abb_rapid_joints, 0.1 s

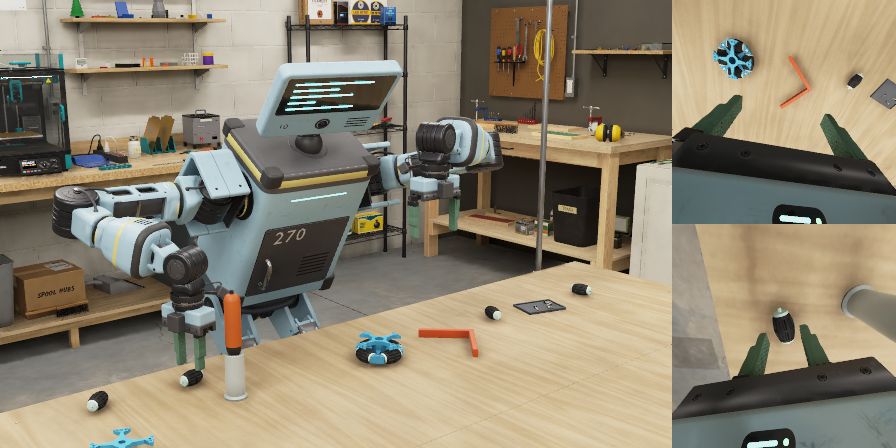R joints 75 95 -60 124 -96 75 -77, 350 -462 53, 0 0 -100, 95 30 0, 44. L joints 136 26 -83 96 -74 102 -107, 489 96 280, 0 0 -100, 0 100 0, 110. Torso joints 359. Base. Camera 1825 -1174 707, -78 58 -22, 60 80 -1
T_ROB_R: MoveAbsJ [74.6,95.2,-59.8,123.8,-95.7,75.1,-77.1], vmax, fine, tool0;
T_ROB_R: g_MoveTo 43.5;
T_ROB_L: MoveAbsJ [136.1,26.3,-83.3,96.2,-74.3,101.7,-107.5], vmax, fine, tool0;
T_ROB_L: g_MoveTo 110.0;
Set_torso [359.1];
Set_base [0.0,0.0,0.0];

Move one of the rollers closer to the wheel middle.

T_ROB_R: MoveAbsJ [74.1,94.9,-60.2,123.6,-96.3,74.4,-77.0], vmax, fine, tool0;
